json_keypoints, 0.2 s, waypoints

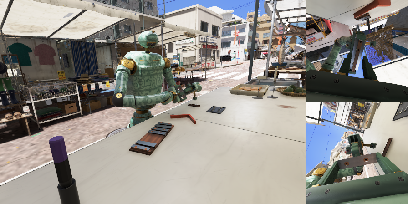R 449 -9 138, 1 100 0, 50 -1 -87, 96. L 451 15 139, 0 -100 0, 86 0 50, 29. Base. Camera 1049 -1011 374, -64 72 -25, 75 65 -5
{"right": {"points": [447.9, -129.4, 138.1, 420.1, -8.9, 188.0, 478.3, -9.8, 87.5]}, "left": {"points": [451.3, 135.4, 139.0, 472.2, 15.3, 151.0, 430.0, 15.4, 126.4]}, "base": [0.0, 0.0, 0.000]}

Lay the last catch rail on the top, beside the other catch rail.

{"right": {"points": [448.3, -135.0, 138.1, 422.2, -14.8, 183.6, 475.4, -15.3, 91.9]}, "left": {"points": [455.4, 191.8, 139.1, 476.2, 71.7, 151.0, 434.0, 71.9, 126.4]}, "base": [-0.2, 0.3, 0.000]}
